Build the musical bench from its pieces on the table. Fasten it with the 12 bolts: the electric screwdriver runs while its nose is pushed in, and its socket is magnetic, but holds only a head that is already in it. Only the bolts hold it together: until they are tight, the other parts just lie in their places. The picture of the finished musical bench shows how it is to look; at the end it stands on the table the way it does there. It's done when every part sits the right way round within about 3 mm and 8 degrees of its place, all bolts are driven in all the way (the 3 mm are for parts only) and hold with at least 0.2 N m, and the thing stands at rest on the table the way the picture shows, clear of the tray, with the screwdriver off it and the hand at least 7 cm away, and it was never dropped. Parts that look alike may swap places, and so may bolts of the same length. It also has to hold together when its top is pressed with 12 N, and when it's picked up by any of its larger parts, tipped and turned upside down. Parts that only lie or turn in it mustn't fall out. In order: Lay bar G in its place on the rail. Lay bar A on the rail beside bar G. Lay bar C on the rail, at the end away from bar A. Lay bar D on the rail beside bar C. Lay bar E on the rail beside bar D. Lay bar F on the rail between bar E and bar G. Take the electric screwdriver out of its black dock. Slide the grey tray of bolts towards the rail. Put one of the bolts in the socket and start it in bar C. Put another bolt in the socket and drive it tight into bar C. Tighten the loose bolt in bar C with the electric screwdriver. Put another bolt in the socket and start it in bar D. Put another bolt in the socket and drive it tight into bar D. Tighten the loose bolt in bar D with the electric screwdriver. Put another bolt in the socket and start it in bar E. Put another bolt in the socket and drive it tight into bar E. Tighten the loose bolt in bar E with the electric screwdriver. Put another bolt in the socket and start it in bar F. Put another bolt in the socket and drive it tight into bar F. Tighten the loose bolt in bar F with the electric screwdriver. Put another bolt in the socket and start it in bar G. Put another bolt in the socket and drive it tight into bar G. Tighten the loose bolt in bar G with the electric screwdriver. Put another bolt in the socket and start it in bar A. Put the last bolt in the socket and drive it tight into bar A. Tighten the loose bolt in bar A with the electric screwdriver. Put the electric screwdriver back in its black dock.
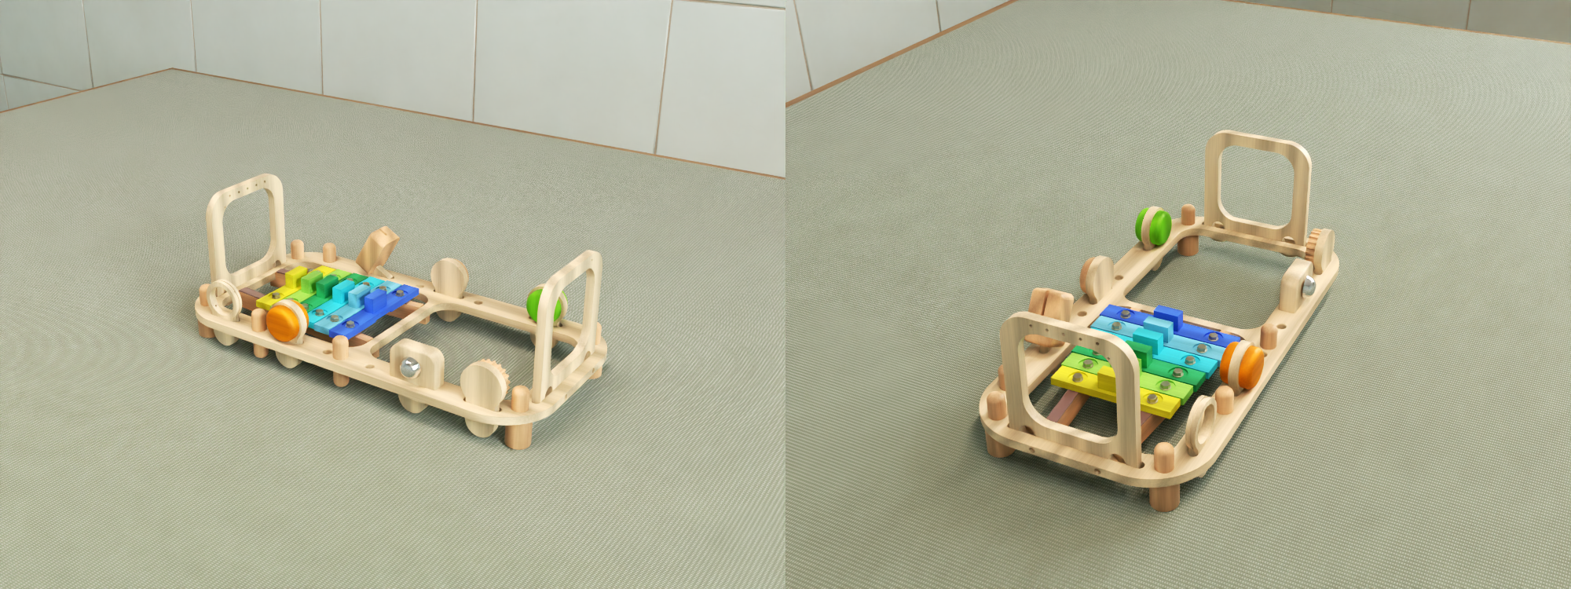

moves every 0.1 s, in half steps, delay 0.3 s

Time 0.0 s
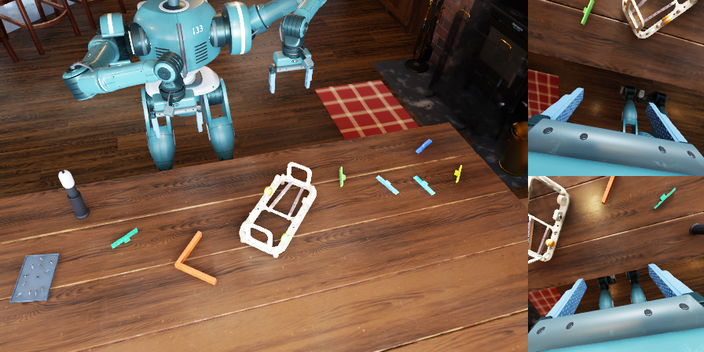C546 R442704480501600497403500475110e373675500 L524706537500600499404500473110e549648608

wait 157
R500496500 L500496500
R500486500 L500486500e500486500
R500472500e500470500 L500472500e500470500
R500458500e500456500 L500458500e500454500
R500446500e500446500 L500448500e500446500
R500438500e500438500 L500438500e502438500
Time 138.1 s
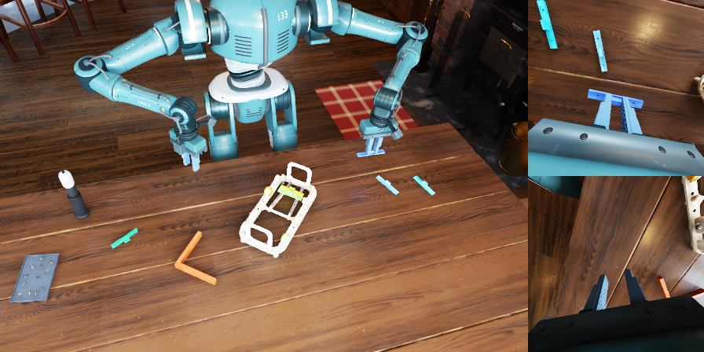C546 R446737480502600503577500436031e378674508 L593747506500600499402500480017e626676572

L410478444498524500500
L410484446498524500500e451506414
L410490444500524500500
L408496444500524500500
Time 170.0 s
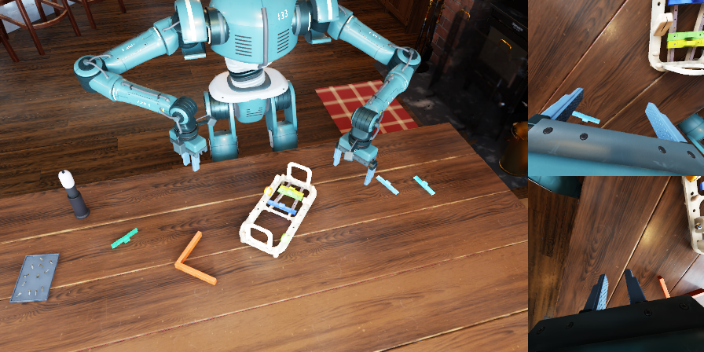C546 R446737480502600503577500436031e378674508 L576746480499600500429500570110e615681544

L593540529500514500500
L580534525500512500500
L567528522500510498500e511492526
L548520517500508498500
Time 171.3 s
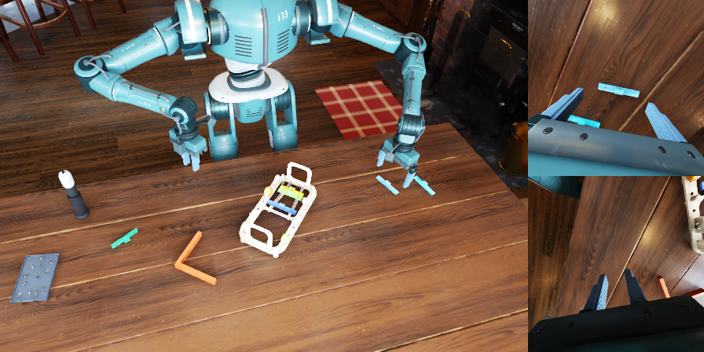C546 R446737480502600503577500436031e378674508 L613760492499600500444500583110e624679563

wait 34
L500500500500500500460
L500502500500500500460
L500504500500500500460
L498508502500500500460
L498510502500500500460
L498512502500500500460
L500514502500498500463
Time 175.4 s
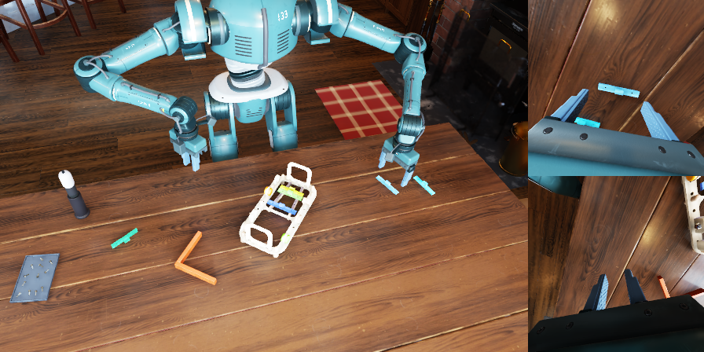C546 R446737480502600503577500436031e378674508 L613760492499600500444500583089e624680563

L501516504
L501516504
L499516504
L499516504
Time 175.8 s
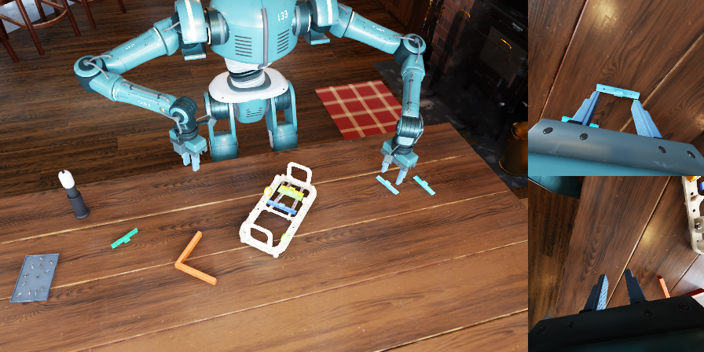C546 R446737480502600503577500436031e378674508 L612763493499600500443500582053e623681563

L499516504
L498518502
L498520502
L500520502
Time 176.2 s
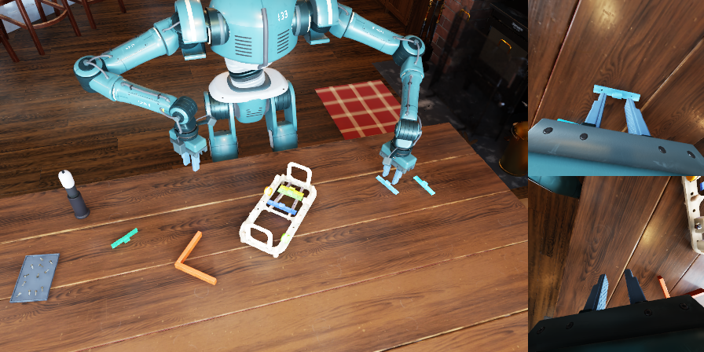C546 R446737480502600503577500436031e378674508 L612766494499600500443500582034e623682563

L500516502
L500514500
hold
hold
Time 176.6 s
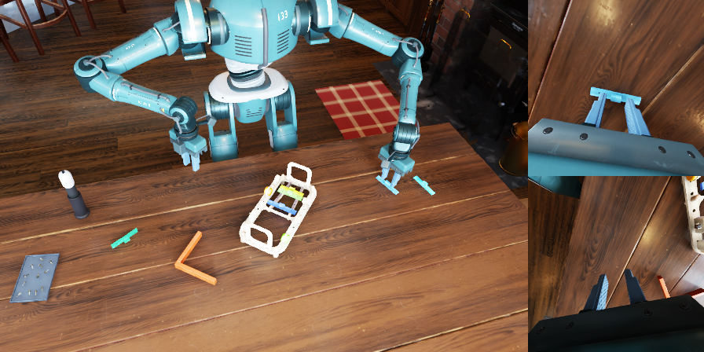C546 R446737480502600503577500436031e378674508 L612770494499600500443500582034e622683563

L500500500500500500466
hold
hold
hold
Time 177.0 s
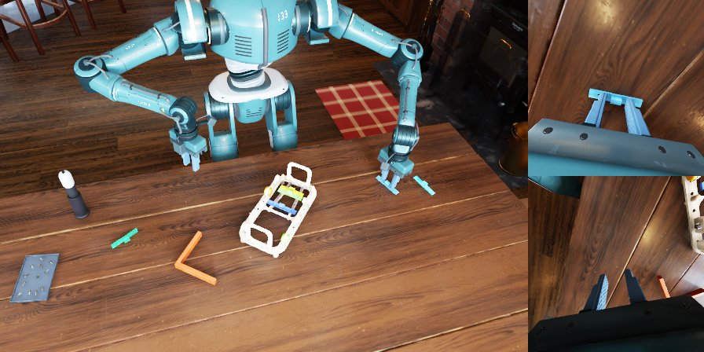C546 R446737480502600503577500436031e378674508 L612772494499600500443500582034e622684563

hold
hold
hold
hold
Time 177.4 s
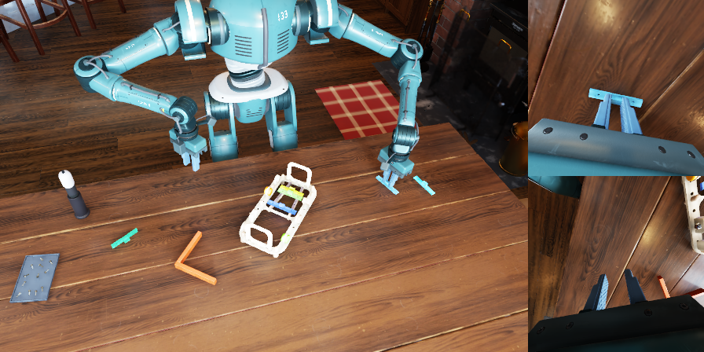C546 R446737480502600503577500436031e378674508 L612772494499600500443500582017e622684563

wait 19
L500494500
L498486498
L491472496500498500500
L480462494500496500500
L465454488500494500500
L448452485500492500500
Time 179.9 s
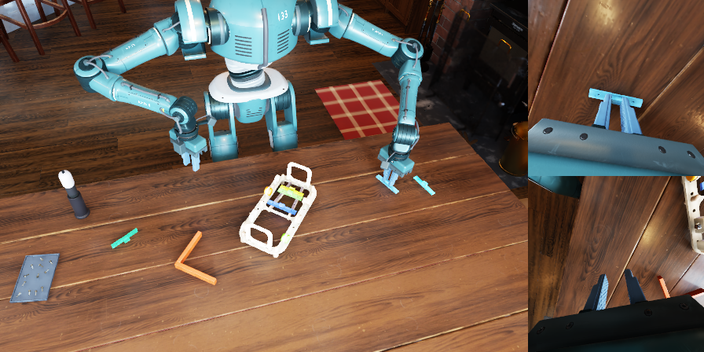C546 R446737480502600503577500436031e378674508 L612770494499600500443500582017e622684563

L431450479500490500500
L418452475500488500500e489492463
L411454472500486500500
L409456473502486502500
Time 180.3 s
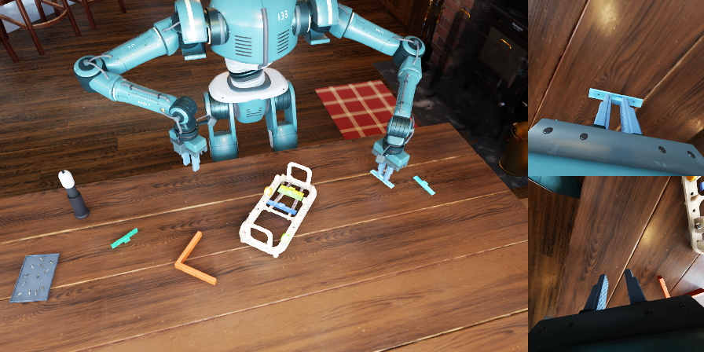C546 R446737480502600503577500436031e378674508 L601759491499600499438500578017e622681561

L409458471500486502500
L408458469500486500500
L407456469500486500500
L407458469500486500500
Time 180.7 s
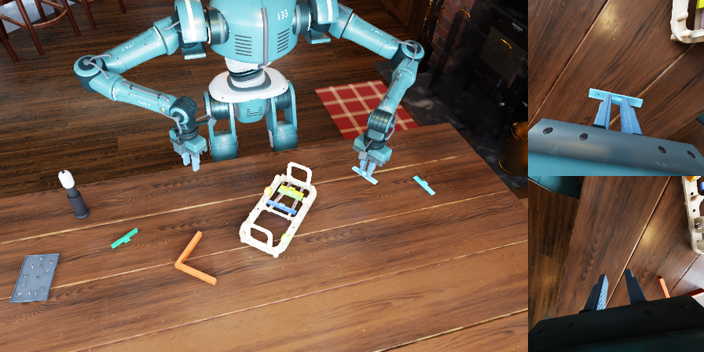C546 R446737480502600503577500436031e378674508 L585751486499600500431499572017e620681553

L405464469500486500500e455494435
L403474470500486500500
L400486468500486502500
L402498468500486502500
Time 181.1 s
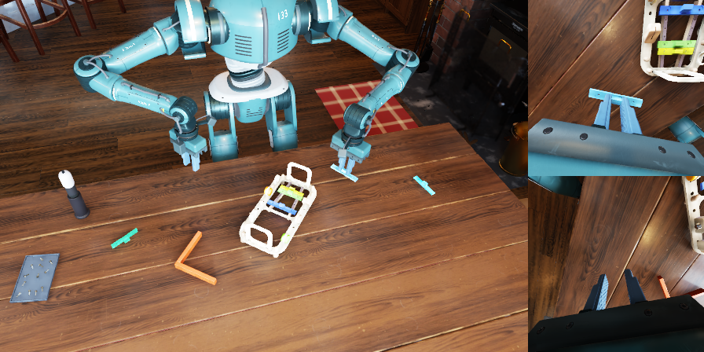C546 R446737480502600503577500436031e378674508 L565742479499600499424500565017e613681541

L404508467500486500500
L404518467500486500500
L407528471498486500500
L414534476498488500500e428514463
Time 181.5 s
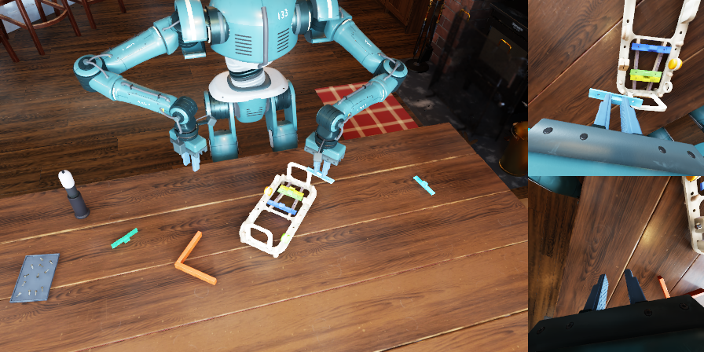C546 R446737480502600503577500436031e378673508 L545740472499600500418499557017e600682527

L431534481498490500500
L448530485498492500500
L470524492
L485518495
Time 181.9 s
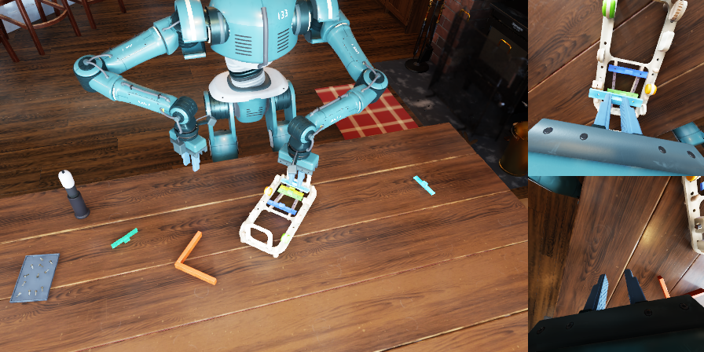C546 R446737480502600503577500436031e378674508 L526746466499600500413500548017e584686518

hold
hold
hold
hold
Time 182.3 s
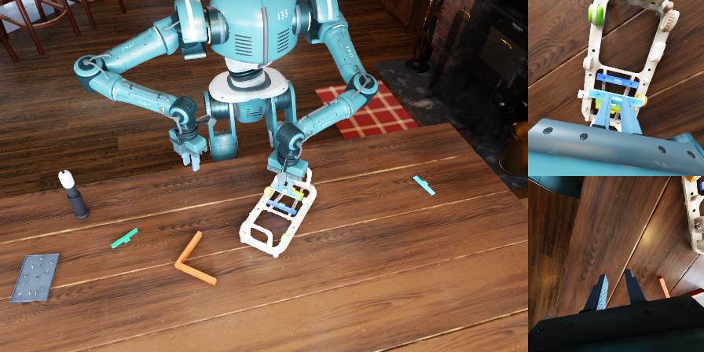C546 R446737480502600503577500436031e378674508 L520750464499600499411500546017e577688515

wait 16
L500502500
L500506500
L500514500
L500524500
L500530498
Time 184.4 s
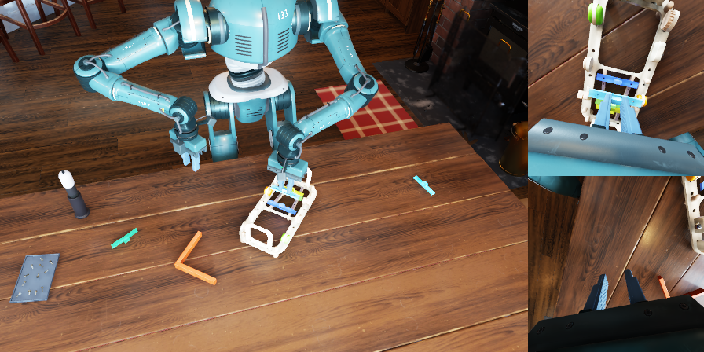C546 R446737480502600503577500436031e378674508 L520751464499600499411500546017e577688515

L500534500
L500536500
L500532500
L500526500
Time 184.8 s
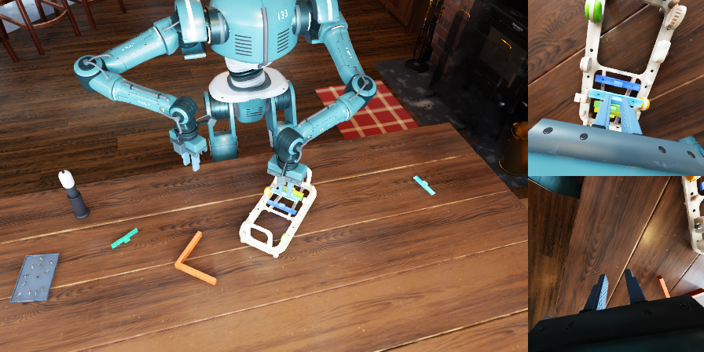C546 R446737480502600503577500436031e378674508 L520755464499600499411500546017e576690516

L500518500
L500512500
L500508500
hold
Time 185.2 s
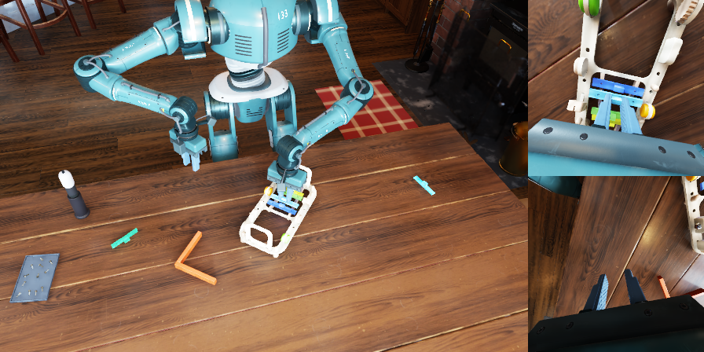C546 R446737480502600503577500436031e378674508 L520761464499600499411500546017e574693517

hold
hold
hold
hold
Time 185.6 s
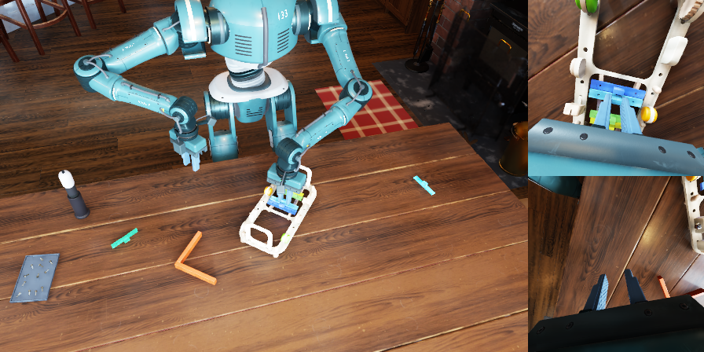C546 R446737480502600503577500436031e378674508 L520763464499600499411500546017e574694517

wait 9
L500504500
L500506500
L500506500
L500506500
L500508500
L500508502
L500508502
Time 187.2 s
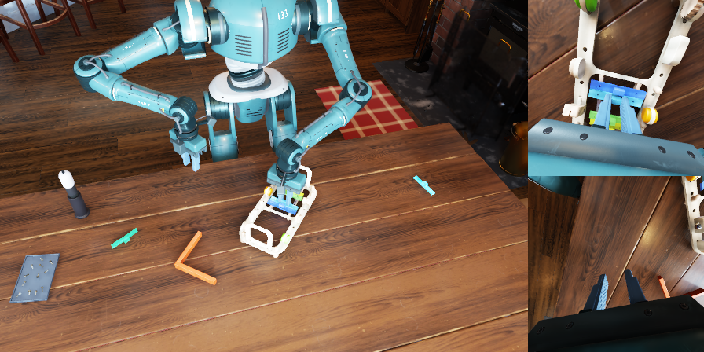C546 R446737480502600503577500436031e378674508 L520764464499600499411500546017e574694517

L500500500
hold
L500500500
hold
hold
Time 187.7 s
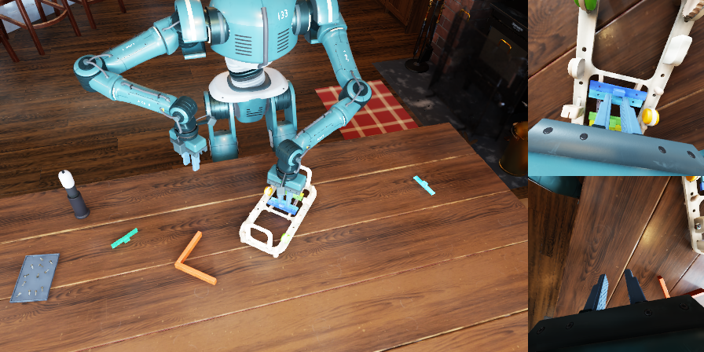C546 R446737480502600503577500436031e378674508 L520765464499600499411500546017e574695517

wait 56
L500500500502500500515
L500500500502500500513
hold
hold
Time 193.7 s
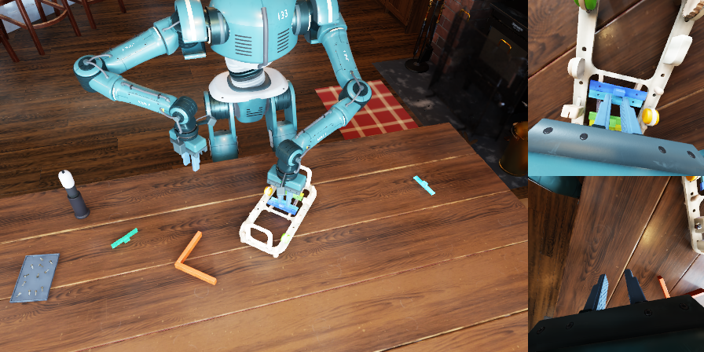C546 R446737480502600503577500436031e378674508 L520765464499600499411500546017e574695517

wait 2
L500498500
L500496500
L500490500
L502484502
L504472501500500500540
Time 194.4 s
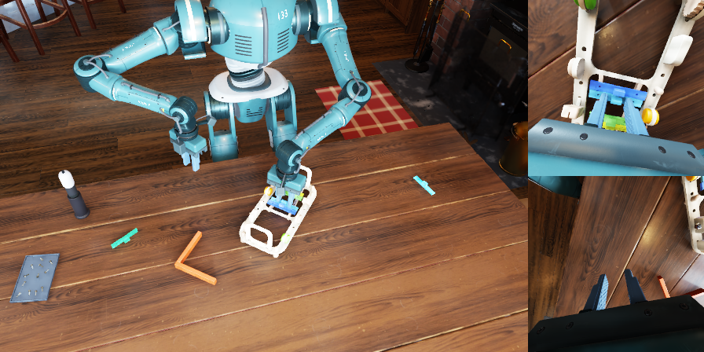C546 R446737480502600503577500436031e378674508 L520765464499600500411500546030e573695517

L508458500500500500540
L516446501500502500540
L527442505500504500540
L545444510500506500540
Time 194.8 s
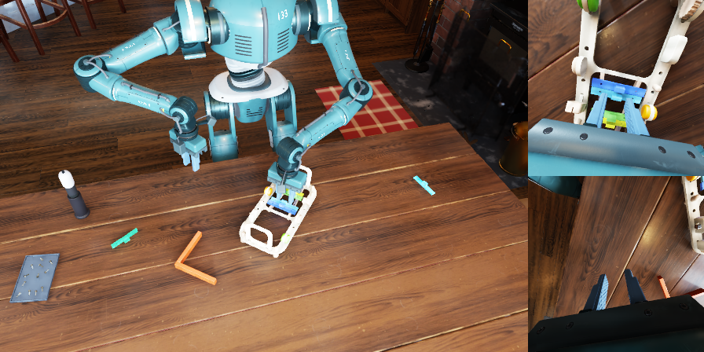C546 R446737480502600503577500436031e378674508 L521762465499600500411500546036e575693517

L561448513500508500540
L581456517500510500538
L596466520500514500500e579474538
L606480521502514500500
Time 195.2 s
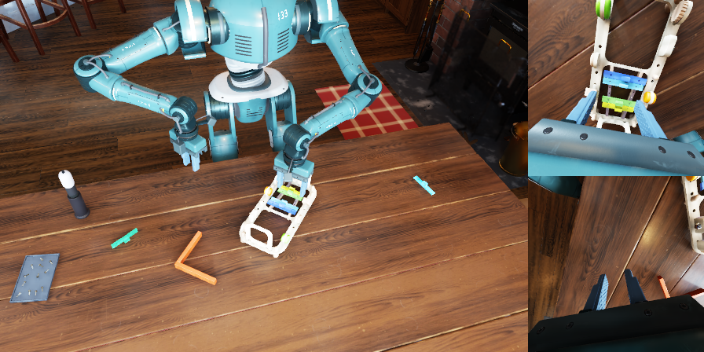C546 R446737480502600503577500436031e378674508 L526750466499600499412500548072e582689518

L608490520502514500500
L608498520502514500500
L606504522500516500500
L608510522500516500500
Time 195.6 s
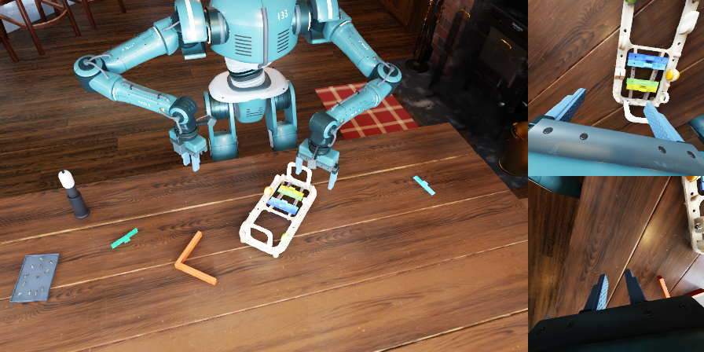C546 R446737480502600503577500436031e378674508 L545742470499600499417500556108e597684525

L606516524500514500500
L606522524502514500500e543486557
L605522527502514500500
L608522524500514500500
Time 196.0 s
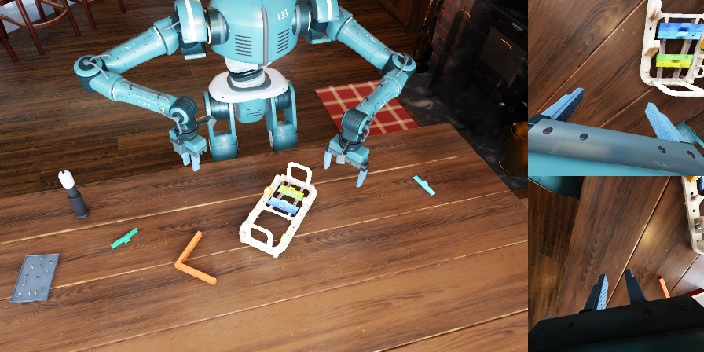C546 R446737480502600503577500436031e378674508 L568743474499600499424500565110e610682538

L606524524500514500500
L606524522500514498500
L605522525500514498500
L605522525500514500500
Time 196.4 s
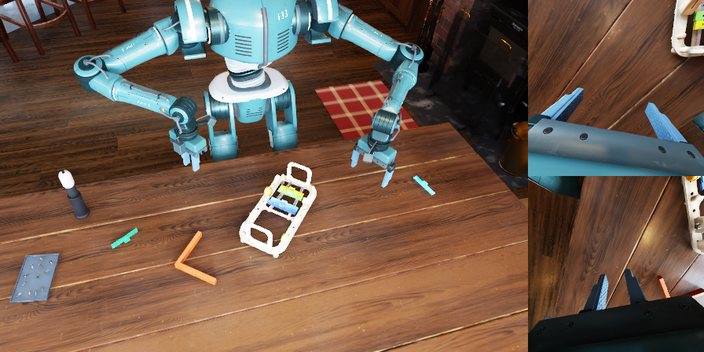C546 R446737480502600503577500436031e378674508 L590747480499600500431499572110e618680549

L609522526500516500500
L606524524500516500500
L605524525500514498500e505494515
L596522520500514498500
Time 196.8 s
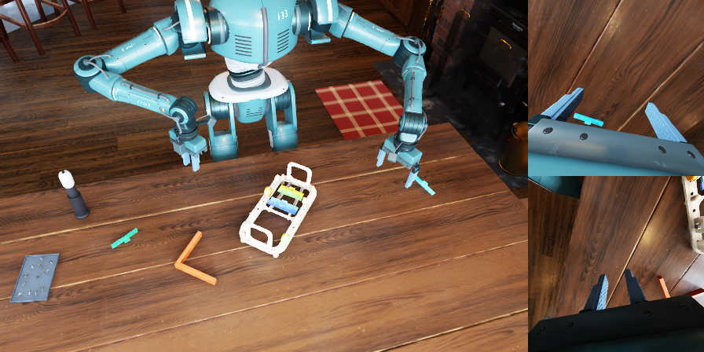C546 R446737480502600503577500436031e378674508 L613752485499600500439499579110e622679558

L589518518500512498500
L570516513500510500500
L549512509
L527508505500504498500
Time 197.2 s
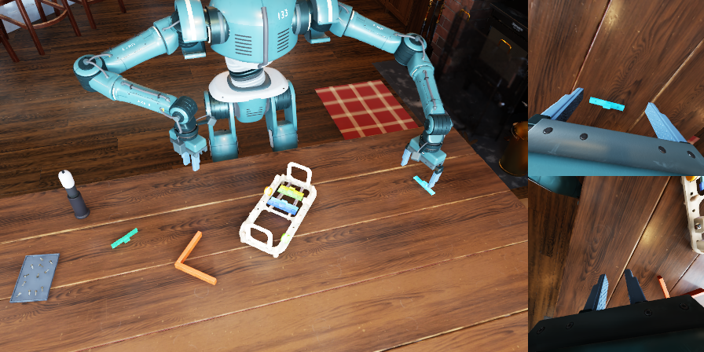C546 R446737480502600503577500436031e378673508 L634757490499600500448499585110e623679561

L511502502
hold
hold
hold
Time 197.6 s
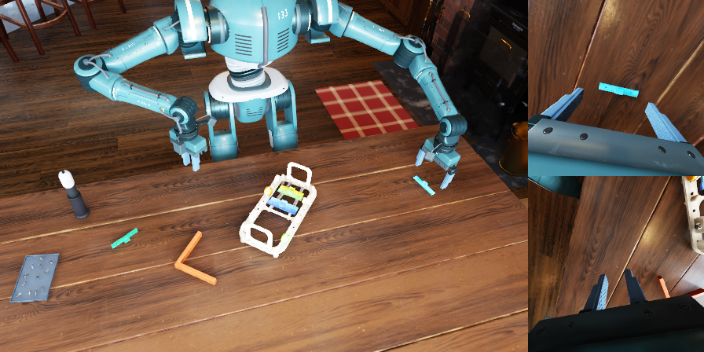C546 R446737480502600503577500436031e378673508 L646760493499600501452499588110e622680560

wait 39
L500500500500500500460
L500502500500500500460
L500506502500500500460
L498510502500500502460
L496512503500500502460
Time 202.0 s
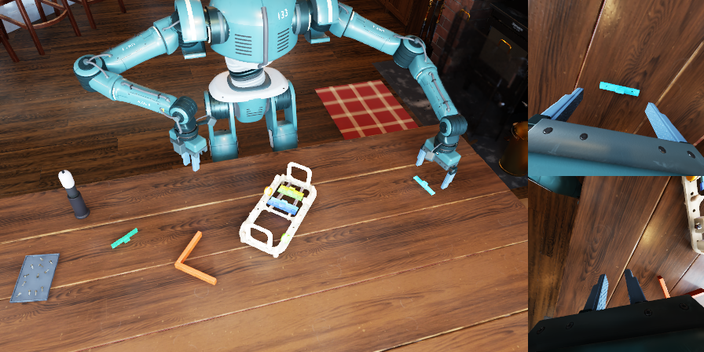C546 R446737480502600503577500436031e378673508 L646760493500600500453500588110e622680560

L498514502500500500460
L499516504500498498460
L499516504
L499514504
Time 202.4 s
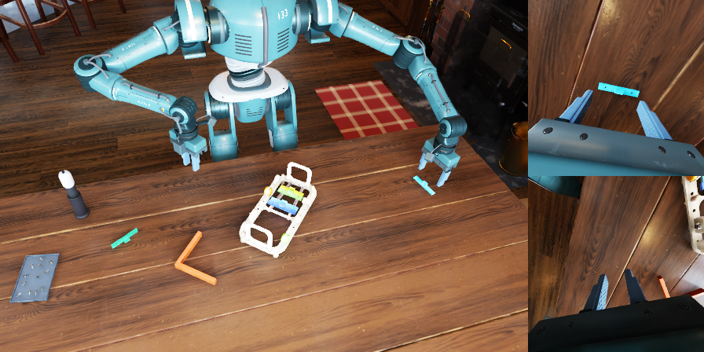C546 R446737480502600503577500436031e378673508 L645761493499600501453499588074e622681560

L499516504
L497516505
L496518503
L498520502
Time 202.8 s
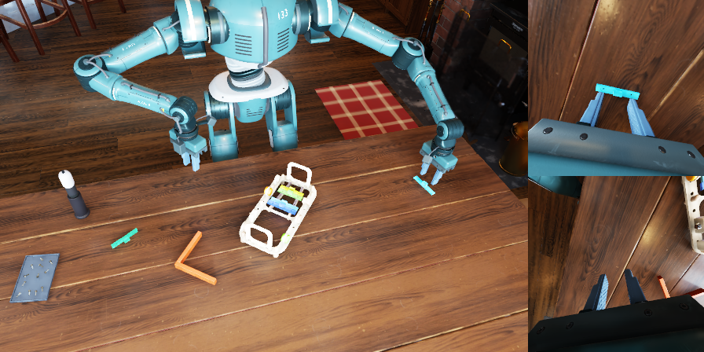C546 R446737480502600503577500436031e378673508 L645765494500600501452499588038e622682560

L500520500
L500520498498500502500
L500518498
L500514502500500500500
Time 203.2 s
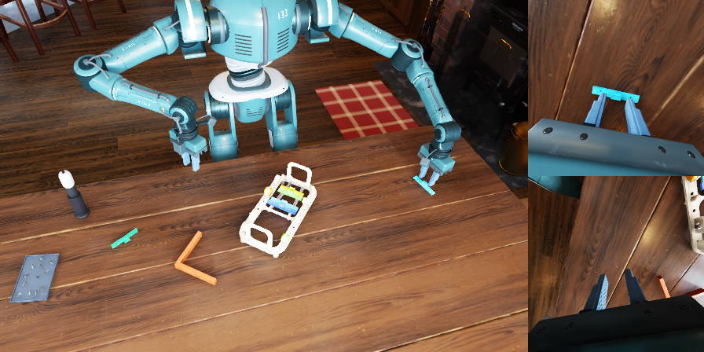C546 R446737480502600503577500436031e378673508 L645768495500600501452499588034e621684560

hold
hold
L500500500500500500466
hold
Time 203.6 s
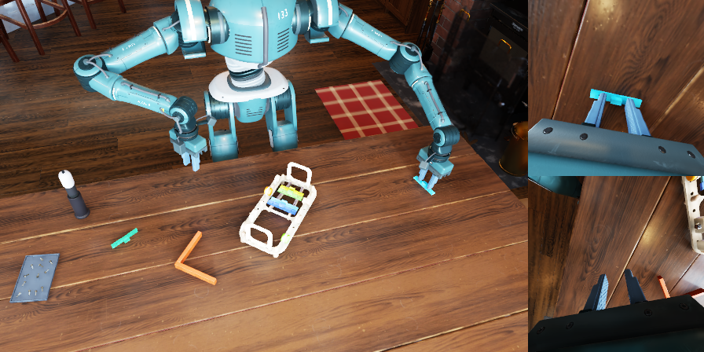C546 R446737480502600503577500436031e378673508 L645772495499600500452500588034e620686559

hold
L500500498
hold
hold
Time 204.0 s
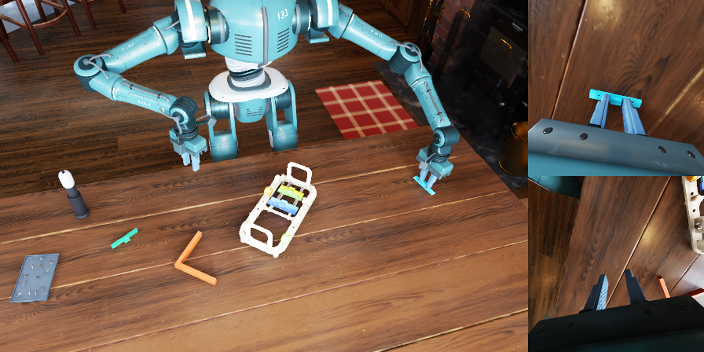C546 R446737480502600503577500436031e378673508 L645772495499600500452499588020e620686559

hold
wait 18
R495502497500504500540 L500498500
R485506487500512500540 L500492500
R472512473500526500540 L496482499
